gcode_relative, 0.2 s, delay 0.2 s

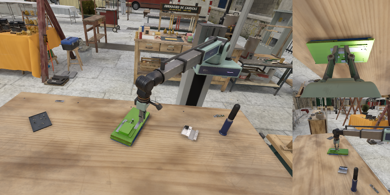R 632 -546 100, 0 1 -100, 93 -37 0, 17. Base. Camera 1265 -551 686, -82 2 -57, -3 100 8

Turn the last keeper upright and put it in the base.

G91 G1 X1.1 Y-1.8 Z-9.0 A-0.4 B0.2 C0.3 S0.1
